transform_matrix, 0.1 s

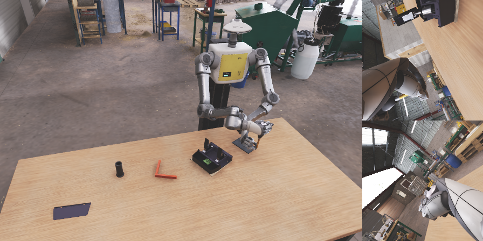R 758 -34 1080, -10 99 1, 99 10 2, 0, tips 22 61 116, 21 38 77, 6 37 76, -10 33 70. L 765 -101 911, 84 49 -24, -51 86 -3, 0, tips 19 -46 123, 20 -56 124, 7 -48 68, -11 -46 61. Base. Camera 1684 -879 1892, -78 24 -58, 27 96 4
right matrix: -0.020 0.995 -0.100 0.758 -0.014 0.100 0.995 -0.034 1.000 0.021 0.012 1.080; gripper: 0.000; thumb: 0.022 0.061 0.116; index: 0.021 0.038 0.077; middle: 0.006 0.037 0.076; ring: -0.010 0.033 0.070
left matrix: -0.194 -0.511 0.837 0.765 -0.147 0.859 0.490 -0.101 -0.970 -0.028 -0.242 0.911; gripper: 0.000; thumb: 0.019 -0.046 0.123; index: 0.020 -0.056 0.124; middle: 0.007 -0.048 0.068; ring: -0.011 -0.046 0.061
base: 0.000 0.000 0.000

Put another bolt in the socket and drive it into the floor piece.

right matrix: -0.020 0.995 -0.100 0.758 -0.008 0.100 0.995 -0.035 1.000 0.021 0.006 1.081; thumb: 0.023 0.069 0.112; index: 0.022 0.047 0.061; middle: 0.007 0.046 0.063; ring: -0.010 0.044 0.058
left matrix: -0.186 -0.538 0.822 0.765 -0.153 0.842 0.517 -0.102 -0.971 -0.030 -0.239 0.911; thumb: 0.022 -0.051 0.121; index: 0.021 -0.051 0.121
